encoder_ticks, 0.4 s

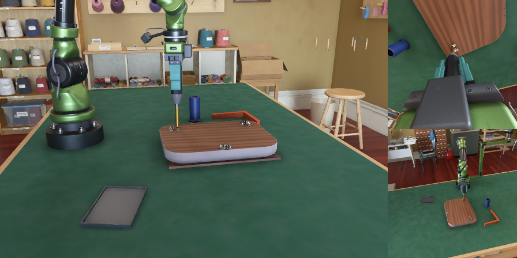R joints 27 2 15 118 -20 71 -17, 312 -68 176, 0 0 -100, -25 -97 0, 32. Camera 200 -1078 375, 15 94 -32, 99 -16 -1
2353,2069,2218,3392,1817,2852,1856,32

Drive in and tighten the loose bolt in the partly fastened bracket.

2354,2070,2217,3394,1818,2849,1857,1
